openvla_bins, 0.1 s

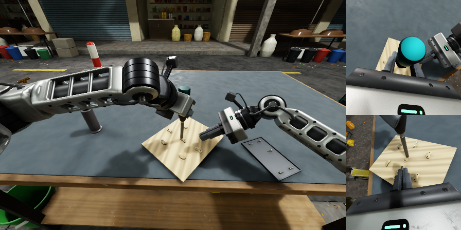R 106 73 448, -81 45 39, 8 -57 82, 2. L 36 -16 415, 44 22 87, 79 37 -49, 35. Base. Camera 377, 0 -80 -60

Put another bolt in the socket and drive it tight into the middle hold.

125 133 131 128 128 128 7 128 128 128 128 128 128 0 128 128 128
